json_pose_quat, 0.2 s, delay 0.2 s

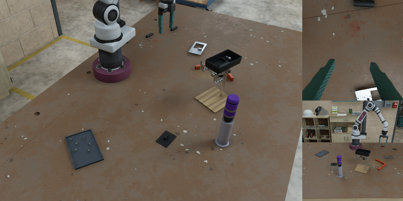R 101 333 98, 1 -1 -100, 23 97 0, 68. Camera 682 -855 767, -37 66 -66, 87 49 1
{"arm": {"position": [0.101, 0.333, 0.098], "rotation": [0.006, 0.118, 0.993, -0.002], "gripper": 0.068}}

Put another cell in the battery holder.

{"arm": {"position": [0.020, 0.357, 0.064], "rotation": [-0.001, 0.103, 0.995, -0.001]}}
